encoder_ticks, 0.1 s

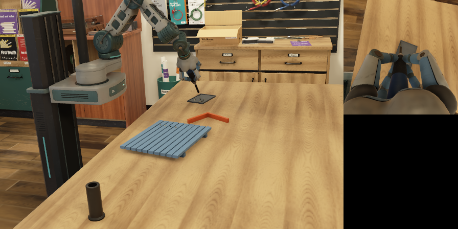R joints -81 89 34 112 -44 27 55, 459 328 898, 5 61 -79, 78 -52 -35, 24, tips 0 -22 155, 20 0 155, 0 21 155, -21 0 155. Torso joints 597. Base. Camera 994 -1666 1400, -30 90 -32, 95 30 -5
1123,3059,2440,3318,1550,2361,2677,24,0,-22,155,20,0,155,0,21,155,-21,0,155,597,0,0,2048

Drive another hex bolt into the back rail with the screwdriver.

1191,3145,2569,3341,1415,2331,2578,10,-1,-2,144,-7,0,138,-6,-11,134,11,0,134,597,0,0,2048
